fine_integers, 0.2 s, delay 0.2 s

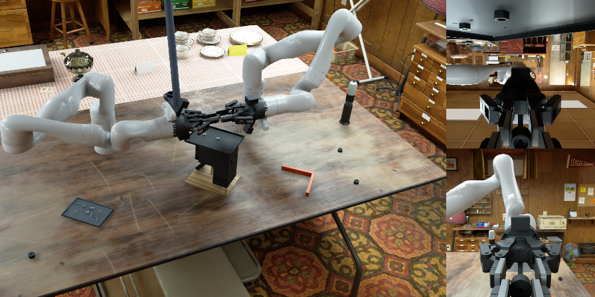R 420 -33 294, 0 100 0, 100 0 0, 19. L 419 20 294, 0 -100 0, 100 0 0, 35. Camera 1738 -632 1211, -73 36 -58, 41 91 5
41968,-3334,29355,-12055,-12089,-12112,1869,41946,1992,29446,12102,12148,-12065,3466

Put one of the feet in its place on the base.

41970,-3331,29360,-12054,-12088,-12113,43,41952,1989,29451,12093,12154,-12059,0
